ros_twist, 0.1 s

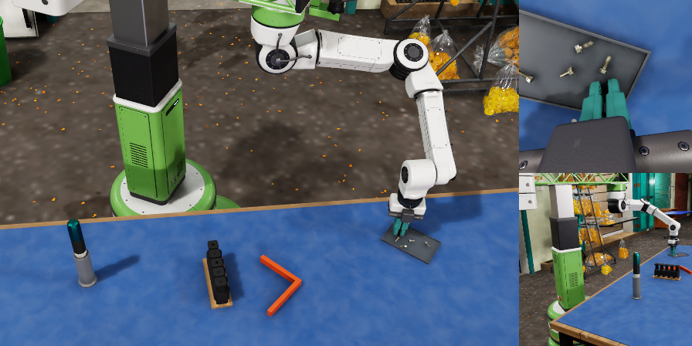R 788 -125 16, 0 0 -100, -97 -24 0, 8. Base. Camera 751 -1339 1275, -23 69 -68, 93 36 5

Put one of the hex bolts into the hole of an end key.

twist: {linear: {x: -0.012, y: -0.010, z: 0.098}, angular: {x: 0.00, y: 0.00, z: 0.00}}
gripper: {position: 0.000}
cmd_vel: {linear: {x: 0.000, y: 0.000}, angular: {z: 0.00}}
